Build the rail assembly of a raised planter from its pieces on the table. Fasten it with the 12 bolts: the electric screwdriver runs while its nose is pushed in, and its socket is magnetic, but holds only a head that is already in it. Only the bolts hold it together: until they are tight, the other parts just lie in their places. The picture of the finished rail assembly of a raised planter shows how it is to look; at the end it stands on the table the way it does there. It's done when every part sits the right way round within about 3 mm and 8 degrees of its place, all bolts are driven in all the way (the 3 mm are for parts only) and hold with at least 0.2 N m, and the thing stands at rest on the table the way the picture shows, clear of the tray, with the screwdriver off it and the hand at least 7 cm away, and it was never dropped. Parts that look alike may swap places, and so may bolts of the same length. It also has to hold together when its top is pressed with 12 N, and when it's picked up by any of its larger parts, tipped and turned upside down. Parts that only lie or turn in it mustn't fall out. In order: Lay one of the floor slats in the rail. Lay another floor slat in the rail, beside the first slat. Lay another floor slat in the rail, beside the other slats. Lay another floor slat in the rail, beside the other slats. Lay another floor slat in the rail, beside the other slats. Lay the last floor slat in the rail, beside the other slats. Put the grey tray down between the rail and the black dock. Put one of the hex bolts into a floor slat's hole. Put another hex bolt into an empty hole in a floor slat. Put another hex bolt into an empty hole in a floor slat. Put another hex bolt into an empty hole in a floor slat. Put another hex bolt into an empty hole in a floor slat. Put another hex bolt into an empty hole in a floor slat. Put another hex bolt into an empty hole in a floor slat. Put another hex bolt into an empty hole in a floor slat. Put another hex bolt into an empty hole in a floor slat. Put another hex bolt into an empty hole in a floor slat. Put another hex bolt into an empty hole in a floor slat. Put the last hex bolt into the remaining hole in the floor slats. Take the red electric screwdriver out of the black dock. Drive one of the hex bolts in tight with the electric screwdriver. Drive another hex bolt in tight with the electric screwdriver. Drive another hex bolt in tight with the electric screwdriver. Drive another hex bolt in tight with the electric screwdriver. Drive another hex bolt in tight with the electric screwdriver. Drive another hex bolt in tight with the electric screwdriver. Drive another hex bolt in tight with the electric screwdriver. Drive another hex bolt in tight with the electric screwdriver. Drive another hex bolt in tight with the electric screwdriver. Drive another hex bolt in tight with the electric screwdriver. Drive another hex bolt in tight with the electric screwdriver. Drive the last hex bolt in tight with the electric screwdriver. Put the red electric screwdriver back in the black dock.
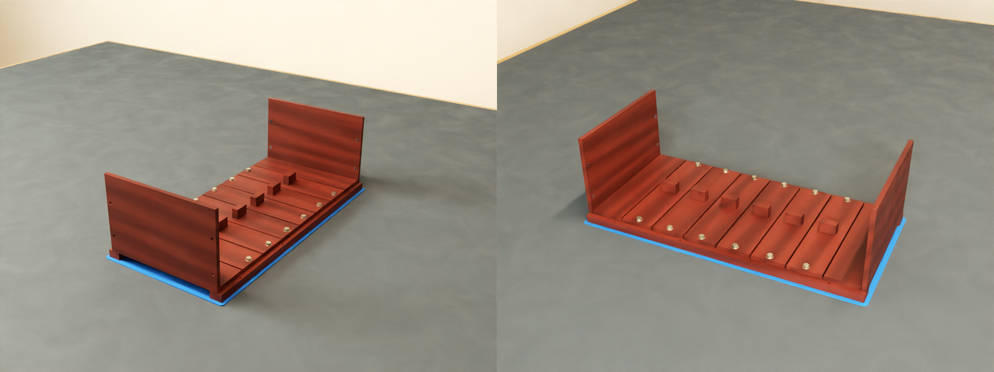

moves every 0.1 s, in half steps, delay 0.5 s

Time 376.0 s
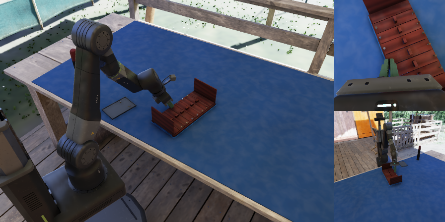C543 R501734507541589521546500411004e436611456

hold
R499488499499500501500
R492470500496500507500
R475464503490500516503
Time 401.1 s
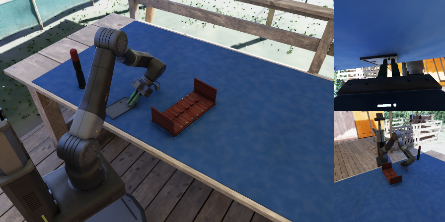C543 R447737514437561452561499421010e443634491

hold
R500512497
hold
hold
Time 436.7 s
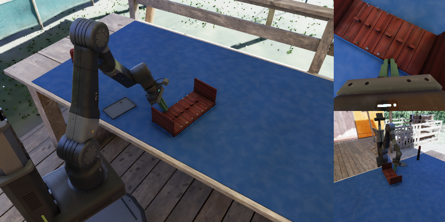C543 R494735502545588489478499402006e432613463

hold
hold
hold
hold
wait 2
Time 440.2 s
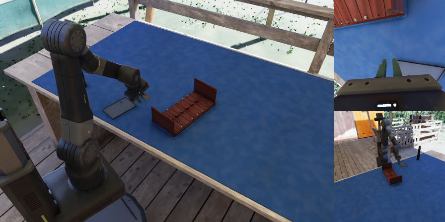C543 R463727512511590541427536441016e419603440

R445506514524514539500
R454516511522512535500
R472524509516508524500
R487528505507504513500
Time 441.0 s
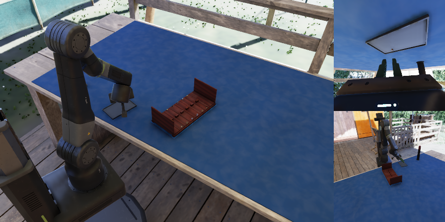C543 R437728519485564575403503478016e426605443

hold
hold
hold
hold
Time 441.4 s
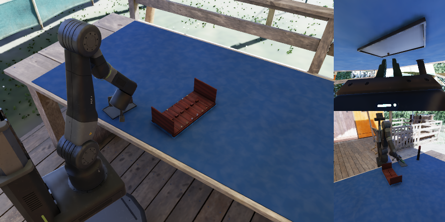C543 R436731520483562577402500478016e429606447

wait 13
R500500500500500500496
R500504503
R500510506500502500500
R500512508
R500514508500502500500
R499514507500504500500
R500514506
R500514503
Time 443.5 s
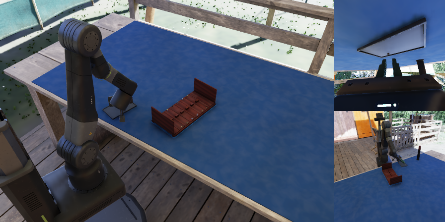C543 R436732520483562577402500478012e429606448

R500512503
hold
hold
hold
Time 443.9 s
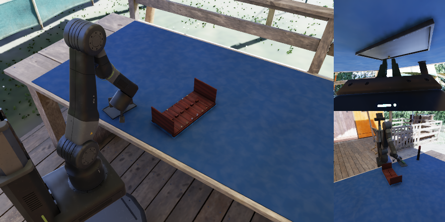C543 R436735522484562577402500480012e432608452

R499502499500500500488
hold
hold
hold
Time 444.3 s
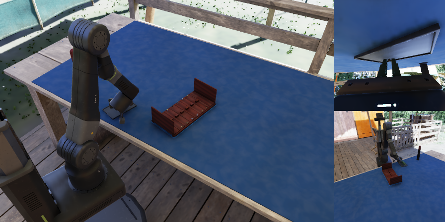C543 R436737523485562577402500481012e434609455

hold
hold
hold
hold
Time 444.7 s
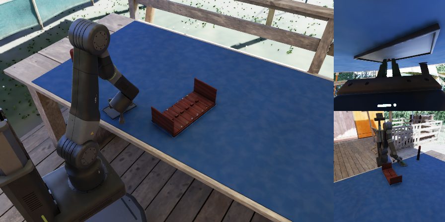C543 R436737523485561577402500481006e434610455

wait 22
R500494500497500500500
R500474497494500500500
R498448496491500497500
R498424496489500497500
R500412497486500497500
R504408496486500497500
R508404497484502496500
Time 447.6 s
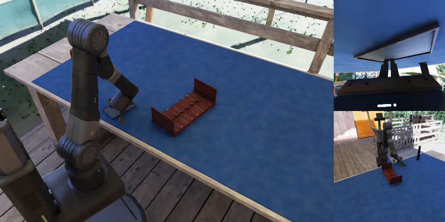C543 R436736523485563576402500481006e433609454

R511402494483502498500
R517400491482502496500
R524398487479502496500
R529400484477502498500
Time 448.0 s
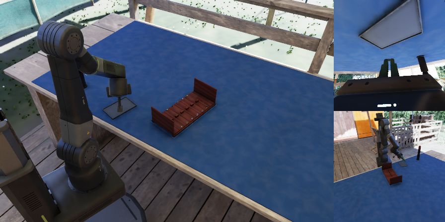C543 R436719522485569571402500480006e418602436

R542410479473502496500
R557424475466500495500
R576452467457500495500
R588482463453502494500
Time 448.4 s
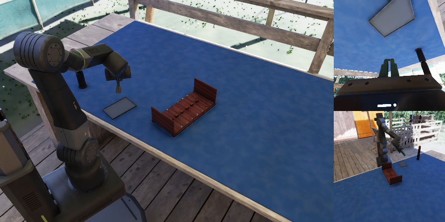C543 R439698520488578561402500481006e409601417

R595512458449502493500
R594536457449502493500
R588556460450502491500
R578572461452500493500
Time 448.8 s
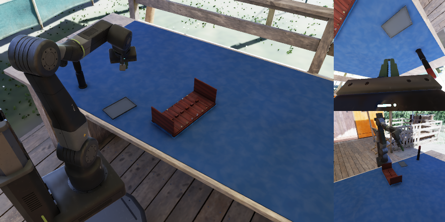C543 R450679515492590542401499483006e407601413

R562586467456500494500
R549594472462502494500
R538600475464500494500
R531600480469500495500
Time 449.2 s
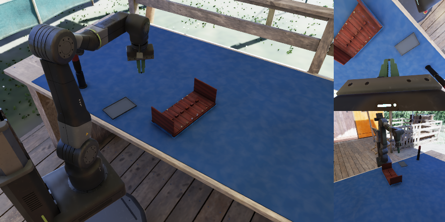C543 R470682506497600507401498486006e414601429

R524594484474500495500
R519586485477500495500
R513576490482500496500
R508566491489500497500
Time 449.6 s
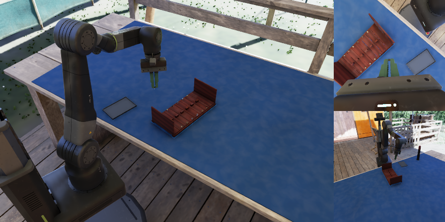C543 R483701500502597476401499487006e425606447

R506552494494500497500
R503536497
R500518497500500500500
R500504497
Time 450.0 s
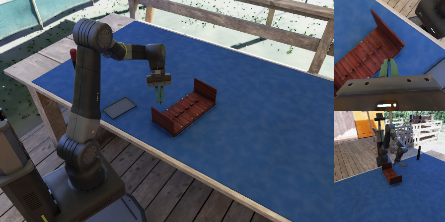C543 R488721497506590457401500487006e435613464

R499500499
hold
hold
hold
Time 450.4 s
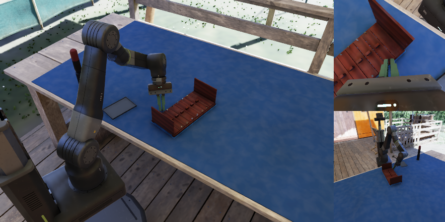C543 R489731496507588453401501487006e439619472

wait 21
R499504499
R497510500
R497512500
R499508499
R499504499
R499504499
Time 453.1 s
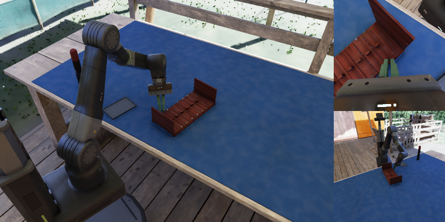C543 R489731496506588454401501487006e439619472

hold
R501502499
R501502496
hold
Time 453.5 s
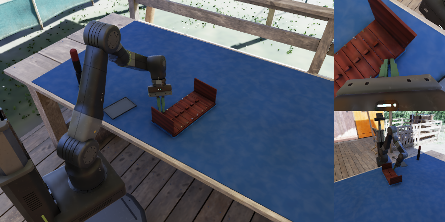C543 R489734497506588454401501487006e440620473

R498502496
R497500497
R496500499
R499500501
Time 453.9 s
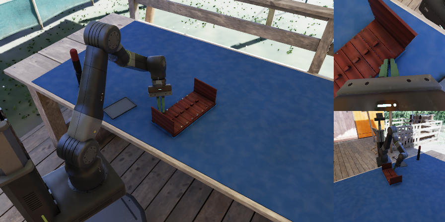C543 R489734497506588453401501488006e440620474

hold
R499500499
R500500497
hold
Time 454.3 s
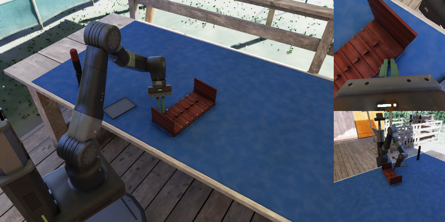C543 R489735496507588454401501487006e440620474

hold
hold
hold
hold
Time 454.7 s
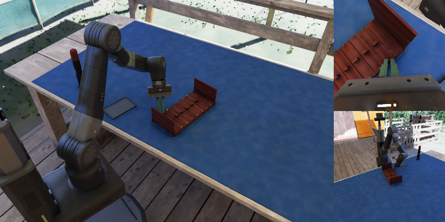C543 R489735496507588454401501487006e440620474

hold
hold
hold
hold
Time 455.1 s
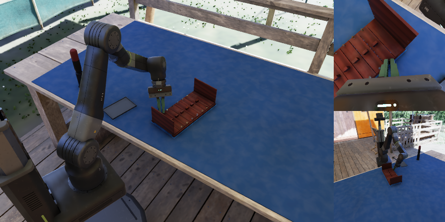C543 R489735496506588454401501487006e440620474

hold
hold
hold
hold
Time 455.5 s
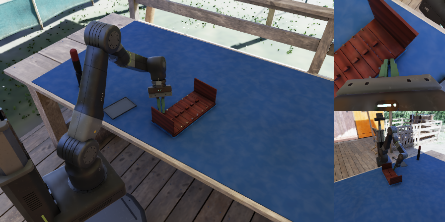C543 R489735496506588454401501487006e440620474

hold
hold
hold
hold
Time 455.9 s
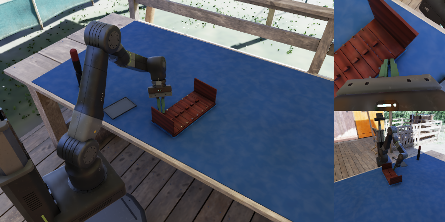C543 R489735496506588454401501487006e440620474

hold
hold
hold
hold
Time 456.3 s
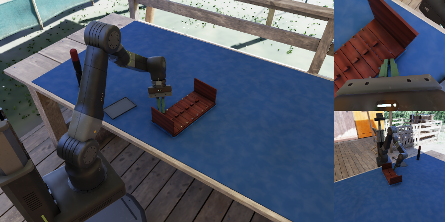C543 R489735496506588454401501487006e440620474

hold
hold
hold
hold
hold
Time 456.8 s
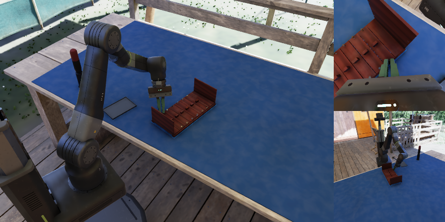C543 R489735496506588454401501487006e440620474

hold
hold
hold
hold
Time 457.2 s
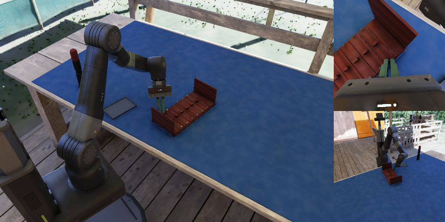C543 R489735496506588454401501487006e440620474

hold
hold
hold
hold
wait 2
